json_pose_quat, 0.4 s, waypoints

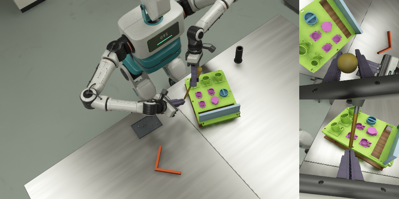R 430 -121 102, -7 74 -67, 100 5 -5, 2. L 441 -35 217, 31 -29 -91, 53 -74 41, 35. Base. Camera 1211 -631 1663, -49 21 -85, 58 80 -14
{"right": {"position": [0.430, -0.121, 0.102], "rotation": [0.310, -0.637, -0.653, -0.265], "gripper": 0.002}, "left": {"position": [0.441, -0.035, 0.217], "rotation": [0.189, 0.926, 0.308, 0.103], "gripper": 0.035}, "base": [0.000, 0.000, 0.000]}

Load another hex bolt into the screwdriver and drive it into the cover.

{"right": {"position": [0.431, -0.117, 0.106], "rotation": [0.314, -0.633, -0.658, -0.260], "gripper": 0.000}, "left": {"position": [0.441, -0.035, 0.219], "gripper": 0.024}, "base": [0.000, 0.000, 0.001]}
